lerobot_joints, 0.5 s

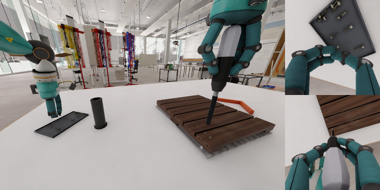R joints 110 78 -72 123 -74 91 -19, 405 -203 224, -1 -2 -100, 0 -100 2, 18, tips 0 -18 144, 12 18 146, -12 18 146. L joints 108 66 -109 87 -84 61 -107, 556 319 31, 4 11 -99, -85 -51 -10, 0, tips 0 4 129, 12 -4 130, -12 -3 129. Torso joints 427. Base. Head -4 20. Camera 195 -7 241, 94 -7 -34, -8 -100 0
{"right_j1.pos": 109.8, "right_j2.pos": 77.9, "right_j3.pos": -72.2, "right_j4.pos": 123.1, "right_j5.pos": -74.4, "right_j6.pos": 90.7, "right_j7.pos": -19.4, "right_grip.pos": 15, "right_thumb_x.pos": 0.0, "right_thumb_y.pos": -17.6, "right_thumb_z.pos": 144.2, "right_index_x.pos": 11.5, "right_index_y.pos": 18.1, "right_index_z.pos": 146.0, "right_middle_x.pos": -11.5, "right_middle_y.pos": 17.7, "right_middle_z.pos": 145.8, "left_j1.pos": 107.9, "left_j2.pos": 65.8, "left_j3.pos": -109.2, "left_j4.pos": 86.7, "left_j5.pos": -84.2, "left_j6.pos": 60.9, "left_j7.pos": -106.5, "left_grip.pos": 0, "left_thumb_x.pos": 0.0, "left_thumb_y.pos": 4.4, "left_thumb_z.pos": 129.0, "left_index_x.pos": 11.5, "left_index_y.pos": -3.7, "left_index_z.pos": 130.3, "left_middle_x.pos": -11.5, "left_middle_y.pos": -2.8, "left_middle_z.pos": 128.9, "t1.pos": 426.7, "forward.pos": 0.0, "left.pos": 0.0, "turn_left.pos": 0.0, "pan.pos": -4.3, "tilt.pos": 20.0}

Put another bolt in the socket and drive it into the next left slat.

{"right_j1.pos": 109.8, "right_j2.pos": 77.9, "right_j3.pos": -72.2, "right_j4.pos": 123.1, "right_j5.pos": -74.3, "right_j6.pos": 90.7, "right_j7.pos": -19.4, "right_grip.pos": 3, "right_thumb_x.pos": 0.0, "right_thumb_y.pos": 10.4, "right_thumb_z.pos": 129.7, "right_index_x.pos": 11.5, "right_index_y.pos": -4.4, "right_index_z.pos": 136.6, "right_middle_x.pos": -11.5, "right_middle_y.pos": -4.7, "right_middle_z.pos": 136.4, "left_j1.pos": 108.6, "left_j2.pos": 66.1, "left_j3.pos": -109.1, "left_j4.pos": 87.9, "left_j5.pos": -84.2, "left_j6.pos": 61.5, "left_j7.pos": -105.7, "left_grip.pos": 0, "left_thumb_x.pos": 0.0, "left_thumb_y.pos": -0.8, "left_thumb_z.pos": 125.1, "left_index_x.pos": 11.5, "left_index_y.pos": 1.2, "left_index_z.pos": 127.5, "left_middle_x.pos": -11.5, "left_middle_y.pos": 0.2, "left_middle_z.pos": 127.9, "t1.pos": 426.8, "forward.pos": 0.0, "left.pos": 0.0, "turn_left.pos": 0.0, "pan.pos": -4.2, "tilt.pos": 20.0}
